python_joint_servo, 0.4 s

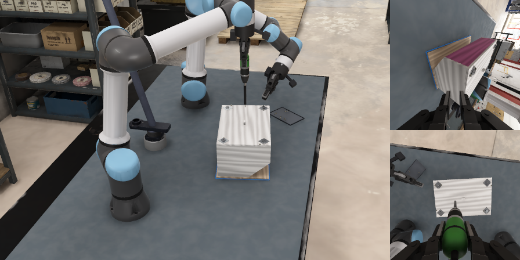R joints 40 10 68 78 90 33, 399 44 424, 0 1 -100, 13 -99 -1, 35. L joints -18 7 115 77 50 -37, 456 243 179, -33 -77 -55, 11 -61 79, 17. Camera 736 -1582 1143, -28 80 -53, 95 29 -6
right.servo_j([0.702, 0.174, 1.187, 1.367, 1.567, 0.576])
right.gripper.move(0.035)
left.servo_j([-0.305, 0.118, 1.999, 1.337, 0.879, -0.653])
left.gripper.move(0.017)

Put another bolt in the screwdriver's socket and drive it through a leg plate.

right.servo_j([0.602, -0.010, 1.407, 1.398, 1.573, 0.687])
right.gripper.move(0.025)
left.servo_j([-0.315, 0.089, 2.026, 1.543, 1.048, -1.132])
left.gripper.move(0.012)
